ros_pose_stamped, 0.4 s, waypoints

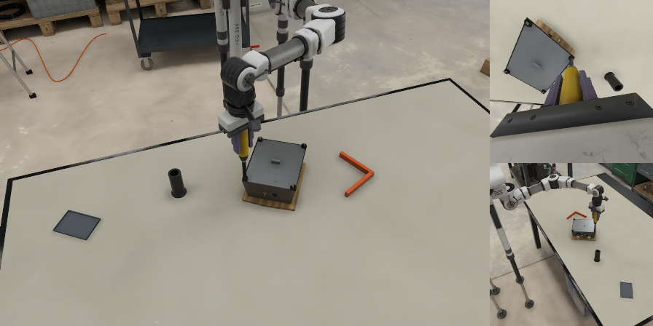R 777 -328 226, 0 1 -100, 34 -94 -1, 30. Base. Camera 1526 -526 954, -67 18 -72, 30 95 -4
pose: {position: {x: 0.7768, y: -0.3276, z: 0.2257}, orientation: {x: -0.985, y: -0.170, z: -0.001, w: 0.003}}
gripper: {position: 0.0302}
base: {forward: 0.0000, left: 0.0000, turn_left: 0.000}

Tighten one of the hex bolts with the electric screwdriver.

pose: {position: {x: 0.7778, y: -0.3270, z: 0.2273}, orientation: {x: -0.985, y: -0.170, z: -0.003, w: 0.005}}
gripper: {position: 0.0202}
base: {forward: 0.0000, left: -0.0001, turn_left: 0.000}
